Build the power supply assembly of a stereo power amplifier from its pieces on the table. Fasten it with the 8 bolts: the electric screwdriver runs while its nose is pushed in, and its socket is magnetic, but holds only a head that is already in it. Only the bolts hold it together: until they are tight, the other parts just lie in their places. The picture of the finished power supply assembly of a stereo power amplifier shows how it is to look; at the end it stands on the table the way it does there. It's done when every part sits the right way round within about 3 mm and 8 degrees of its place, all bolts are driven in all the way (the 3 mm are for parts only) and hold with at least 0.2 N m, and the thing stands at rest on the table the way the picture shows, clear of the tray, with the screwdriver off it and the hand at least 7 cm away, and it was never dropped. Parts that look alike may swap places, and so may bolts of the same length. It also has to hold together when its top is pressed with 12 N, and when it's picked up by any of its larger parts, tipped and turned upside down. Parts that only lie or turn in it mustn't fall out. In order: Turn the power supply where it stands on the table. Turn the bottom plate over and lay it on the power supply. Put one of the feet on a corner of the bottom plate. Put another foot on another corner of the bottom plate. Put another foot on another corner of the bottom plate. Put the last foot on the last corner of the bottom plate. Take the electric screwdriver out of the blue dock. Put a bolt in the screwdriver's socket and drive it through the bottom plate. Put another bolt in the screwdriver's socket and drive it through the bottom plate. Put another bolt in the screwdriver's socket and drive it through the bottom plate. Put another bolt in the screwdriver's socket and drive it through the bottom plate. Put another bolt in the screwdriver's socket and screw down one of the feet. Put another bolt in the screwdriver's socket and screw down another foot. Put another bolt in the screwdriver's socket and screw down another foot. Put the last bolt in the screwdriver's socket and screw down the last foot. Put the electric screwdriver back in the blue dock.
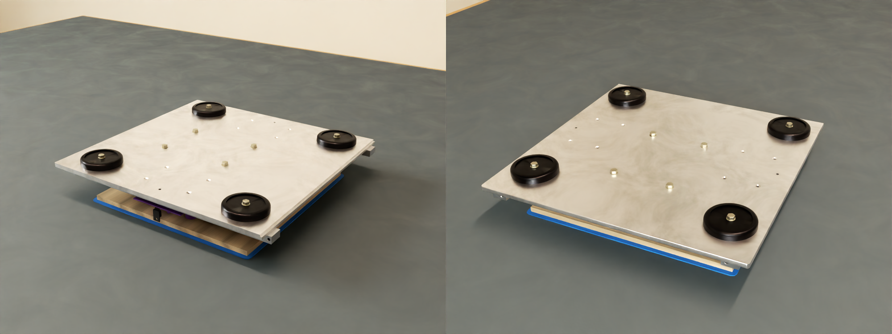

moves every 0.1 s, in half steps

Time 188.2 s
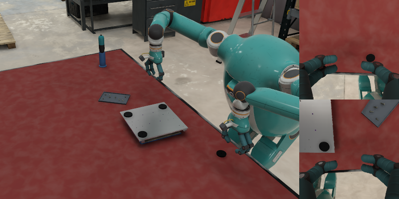C531 R508690617501600500452500588047t500468629i512532630m488532631e525638689 L580696494500600500452500588047t500532629i512469630m488469630e645638454

R486500565 L494542582
R483508573 L496552581
R485514572 L496560575
R488514558 L495566568e432548509
R493510539 L494568561
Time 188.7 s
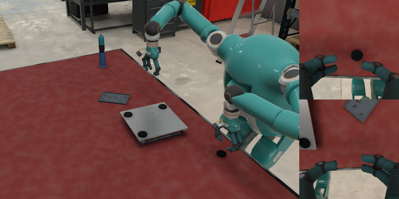C531 R505692635501600500452500588047t500468629i512532630m488532631e541626699 L578712514500600500452500588047t500532629i512469630m488469630e625650454

R496506523 L496560545
R498502510 L499550525
L500534511
L500522503
L500512500500498500500
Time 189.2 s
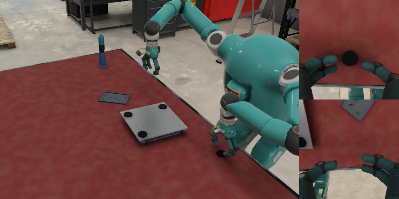C531 R505693637501600500452500588047t500468629i512532630m488532631e543623700 L578723519500600500452500588047t500532629i512469630m488469630e619660457

hold
hold
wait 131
L500502500
L500510503
L501520504
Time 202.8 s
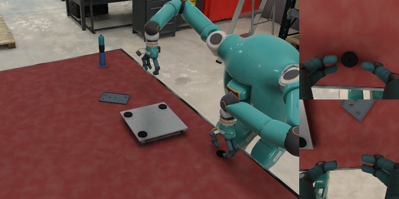C531 R505693637501600500452500588047t500468629i512532630m488532631e543623700 L578725520500600500451500587047t500532629i512469630m488469630e618661457

L501524504
L500522503
L500516500
L500510500t500493500i500505500m500505500
hold
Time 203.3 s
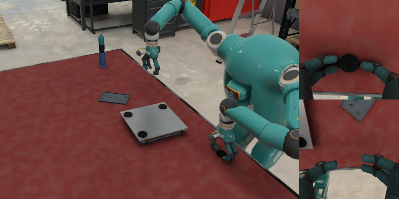C531 R505693637501600500452500588047t500468629i512532630m488532631e543623700 L578729520500600500451500587045t500531629i512469630m488469630e618664457

hold
Li500504501m500504501
L500500500t500500501i500504501m500504501
Lt500503500i500499500m500501500
Lt500500499i500501499m500501499
Lt500496498i500503499m500502499
Lt500493497i500505498m500505498
Lt500494498
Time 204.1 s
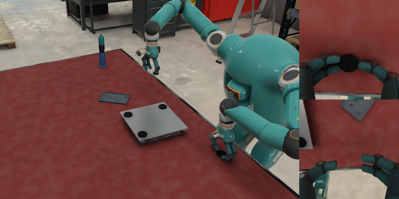C531 R505693637501600500452500588047t500468629i512532630m488532631e543623700 L578729520500600500451500587034t500526628i512475630m488475630e618664457

Lt500494498i500506498m500506498
hold
hold
Lt500494498e513550505
hold
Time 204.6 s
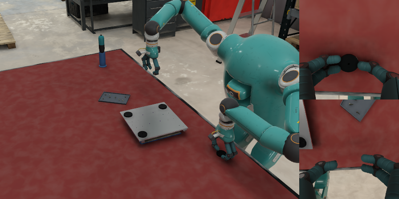C531 R504693637501600500452500588047t500468629i512532630m488532631e543624700 L578729520500600500451500587033t500526629i512476630m488476630e619668458

Li500506499m500506499
hold
hold
hold
Lm500506498
hold
hold
hold
Li500506498
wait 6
R502500496497502500500 L500500500
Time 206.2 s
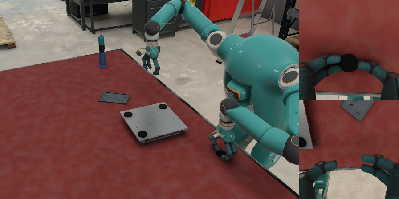C531 R505693637501600500453501588047t500468629i512532630m488532631e543624700 L578729520500600500451500587033t500526629i512476630m488476630e620670458

R506498483493508496500 L500492500500500500500
R515496464488518490500 L497478500506500503500
R523492440481530482500 L494460500514500509500
R531490422474538475500 L493450504526502514500t500493498
R534488411473542471500 L488448505538502520500
